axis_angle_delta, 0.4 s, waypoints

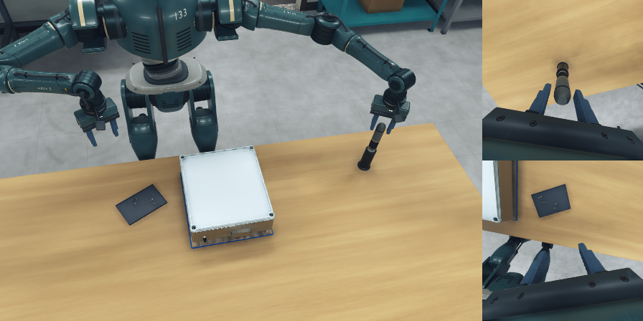R 325 -215 1024, 0 0 -100, 42 -91 0, 60. L 395 685 973, 0 1 -100, -50 -87 -1, 44. Base. Camera 1211 -20 1978, -60 16 -79, 21 98 4

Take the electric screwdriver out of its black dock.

right position: 0.0 0.0 0.0
left position: 0.0 0.0 -4.4; rotation: 0.18 -0.98 -0.09 0.1
base: 0.0 0.0 0.0
